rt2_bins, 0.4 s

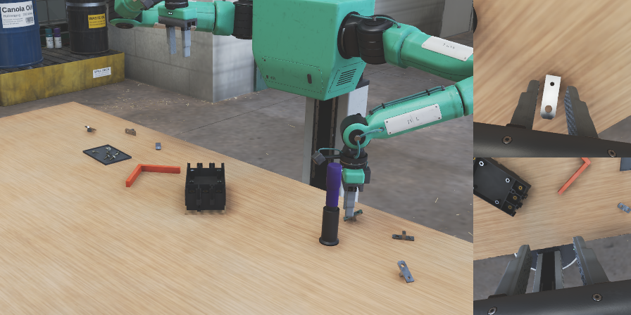R 479 -132 1140, -4 0 -100, -2 -100 0, 47. L 373 386 794, 0 0 -100, -77 -64 0, 30. Camera 1588 1117 1479, -68 -63 -37, -68 73 1

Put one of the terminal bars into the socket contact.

0 119 131 89 130 176 109 186 129 128 115 128 128 128 186
